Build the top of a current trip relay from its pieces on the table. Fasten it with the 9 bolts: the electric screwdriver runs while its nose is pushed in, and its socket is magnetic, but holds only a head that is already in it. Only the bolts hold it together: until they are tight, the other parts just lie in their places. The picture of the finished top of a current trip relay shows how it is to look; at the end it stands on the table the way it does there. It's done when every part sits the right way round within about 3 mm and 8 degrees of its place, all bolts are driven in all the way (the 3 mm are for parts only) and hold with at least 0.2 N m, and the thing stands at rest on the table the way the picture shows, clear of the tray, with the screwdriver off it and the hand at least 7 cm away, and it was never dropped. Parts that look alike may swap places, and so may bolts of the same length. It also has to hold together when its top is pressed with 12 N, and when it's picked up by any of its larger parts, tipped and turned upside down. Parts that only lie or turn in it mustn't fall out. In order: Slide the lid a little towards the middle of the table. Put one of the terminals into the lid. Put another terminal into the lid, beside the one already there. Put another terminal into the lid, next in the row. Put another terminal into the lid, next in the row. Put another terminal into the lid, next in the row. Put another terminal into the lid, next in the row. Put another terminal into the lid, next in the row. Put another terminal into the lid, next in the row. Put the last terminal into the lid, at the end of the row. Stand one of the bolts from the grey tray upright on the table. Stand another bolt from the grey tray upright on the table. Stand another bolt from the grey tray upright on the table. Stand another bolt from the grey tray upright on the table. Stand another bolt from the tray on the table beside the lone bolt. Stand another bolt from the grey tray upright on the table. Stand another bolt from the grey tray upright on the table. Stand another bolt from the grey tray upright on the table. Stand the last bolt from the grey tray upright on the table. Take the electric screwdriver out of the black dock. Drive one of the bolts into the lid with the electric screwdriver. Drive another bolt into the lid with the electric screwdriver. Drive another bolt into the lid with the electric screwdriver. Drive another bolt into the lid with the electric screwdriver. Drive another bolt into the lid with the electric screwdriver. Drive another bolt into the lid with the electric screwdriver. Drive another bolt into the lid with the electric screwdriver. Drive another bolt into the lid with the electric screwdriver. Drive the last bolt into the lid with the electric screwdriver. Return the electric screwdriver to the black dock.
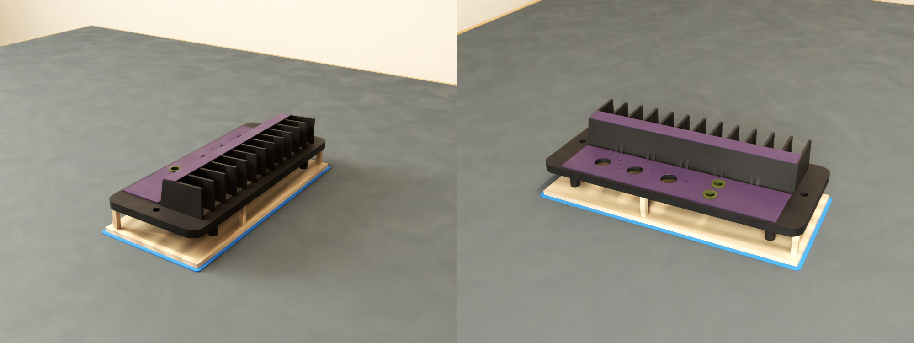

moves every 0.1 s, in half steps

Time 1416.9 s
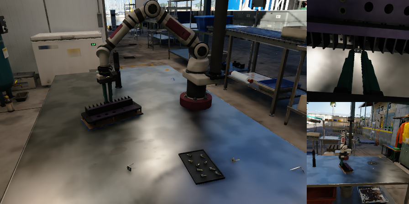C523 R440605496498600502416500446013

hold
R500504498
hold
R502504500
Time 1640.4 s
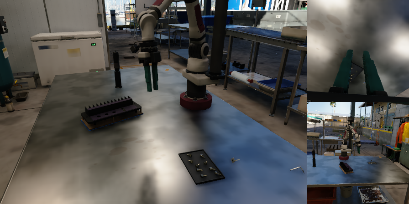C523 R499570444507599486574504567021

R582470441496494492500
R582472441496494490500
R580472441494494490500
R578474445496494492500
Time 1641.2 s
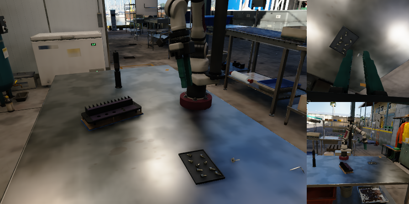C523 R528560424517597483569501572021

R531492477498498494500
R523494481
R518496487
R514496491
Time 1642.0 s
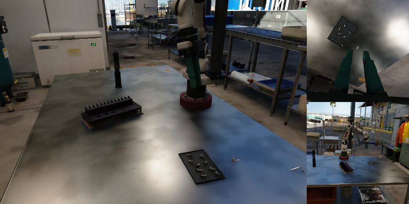C523 R534558419519596482568500573021

hold
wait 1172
R500500500500500500497
R502502498502502500500
R504506496
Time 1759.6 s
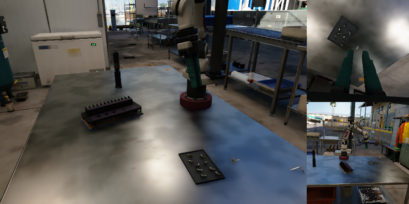C523 R534559419519597483569499573018

R510516494502506502496
R516526489504510502500
R521534481504516502500
R529542475506518502500
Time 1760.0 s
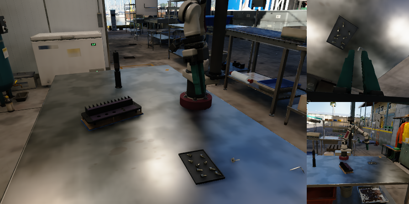C523 R537564416517597484574498568014

R537556471506522504500
R543566466506528504500
R547572462504532504500
R548574458504532504500
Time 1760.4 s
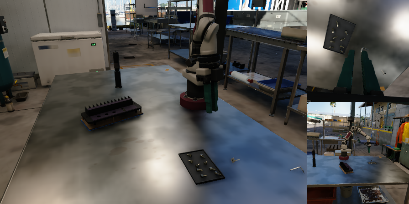C523 R546577409511598487585497552014

R548574456502530504500
R548576458500530502500
R545572462498528502500
R537566465498524502500
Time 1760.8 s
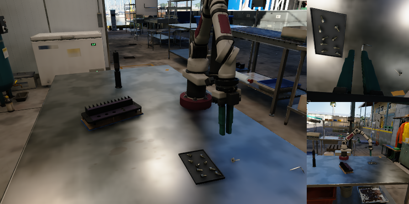C523 R557595400505599487595500530014

R531556471498518500500
R527548479496514498500
R519540485496510498500
R512532490498508500500
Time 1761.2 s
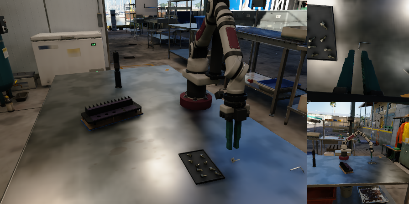C523 R562605396503599486598500521014

R506526494
R502522498
R500516500
R500512500
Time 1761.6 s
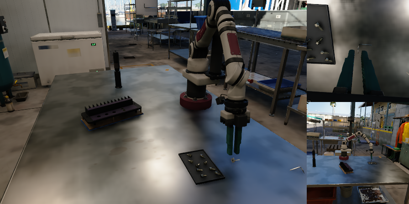C523 R562610395503599485598500520014

R500508500
hold
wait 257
R500502500
R502506500
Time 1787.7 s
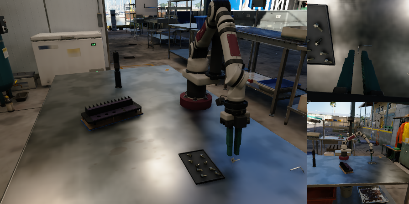C523 R562610395503599485598500520014

R502510500
R500510500
R500512500
R500514500
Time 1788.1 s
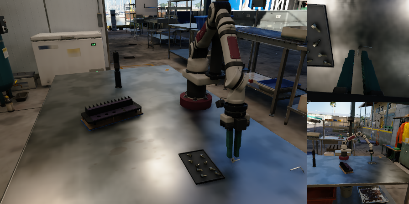C523 R563613395503599485598500520014

R500514500
R500510500
R500506500
R500504500
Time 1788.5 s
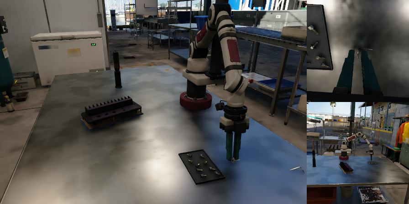C523 R563615395503599485598500520014

hold
hold
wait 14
R500500500500500500486
hold
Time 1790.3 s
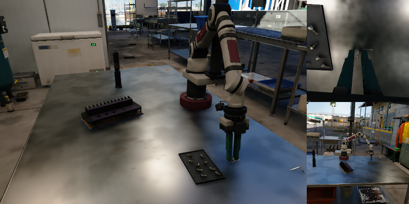C523 R563615395503599485598500520013

hold
hold
hold
hold
hold
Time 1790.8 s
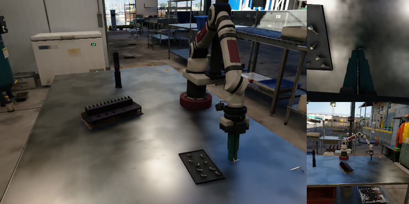C523 R563615395503599485598500520002

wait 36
R500498500
R500492500
R496484502
R488474506504498502500
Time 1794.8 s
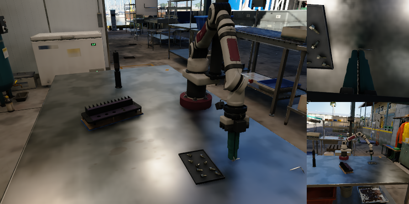C523 R563614395503599485598500520002

R472472513508494506500
R455478522512492512500
R439488532517488515500
R426492541521484519500
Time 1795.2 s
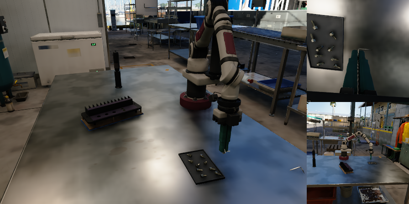C523 R556609399498600491597504524002

R416496545525484521500
R408498546527482523500
R404498548527482525500
R402500550525482525500
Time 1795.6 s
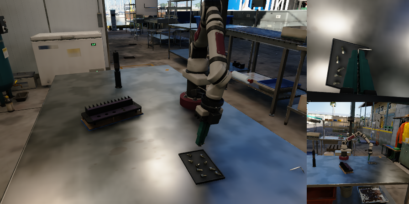C523 R535608409482598510591513540002

R402502550525480525500
R400502548527480525500
R402502548527482525500
R408506546525482525500
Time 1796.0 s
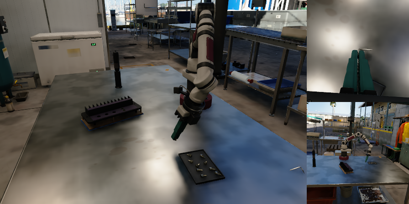C523 R514609420465591523582518555002

R416506543523482523500
R425504539521484519500
R439506530519488517500
R451508524515490513500
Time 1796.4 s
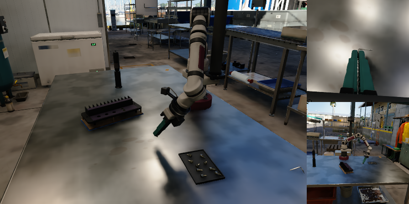C523 R498610428450581532573519566002

R461510520510492512500
R470514513506494508500
R482518509504496506500
R490516504
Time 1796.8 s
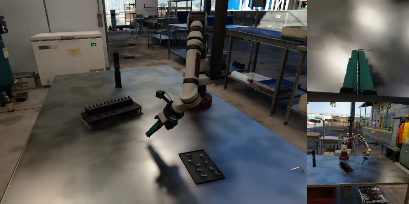C523 R492612431444576534569519570002

R494514500502498502500
R496512500
R500508500
R500506500
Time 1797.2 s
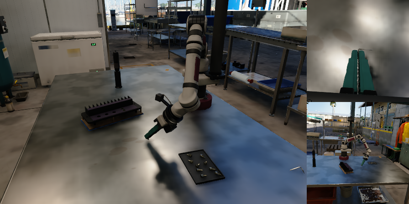C523 R491615431443575534568519571002

R500506498
R500506498
hold
hold
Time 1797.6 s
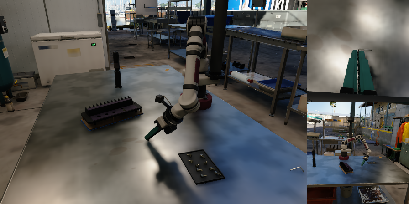C523 R491616431443575534568519571002

hold
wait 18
R500500500500500498515
R500500500500500498508
hold
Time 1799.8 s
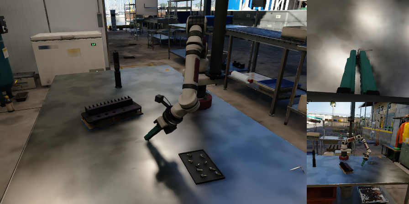C523 R491616431444575534568519571007

hold
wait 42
R500494502
R500486502498500500505
R500480500494498494500
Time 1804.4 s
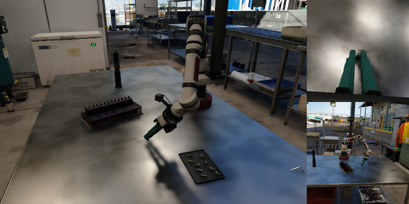C523 R491616431444575534568519571010

R500478500490496488500
R498484500483496481500
R498492500477494475500
R500496500475494473500
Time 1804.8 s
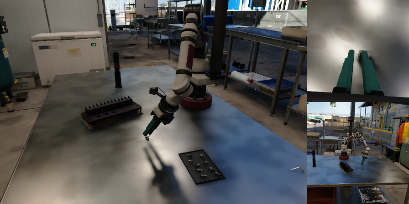C523 R491612431453586522568519571015

R500498502475494473500
R500500502475494473503
R500498500475492471500
R500498500477492471500
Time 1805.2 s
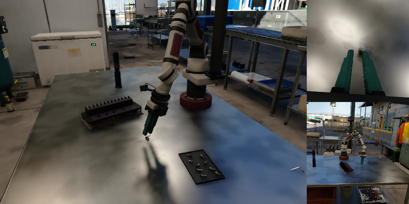C523 R491611432471596503568518571018

R498498500475494473494
R500498500475494473500
R500498500475492471500
R500498500475492471500
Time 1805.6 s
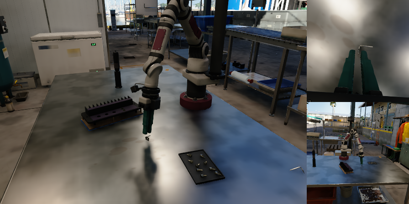C523 R490611432492598484568517571012

R500498500475494473500
R502500498475494473500
R502500498475492473500
R502502498477492475500
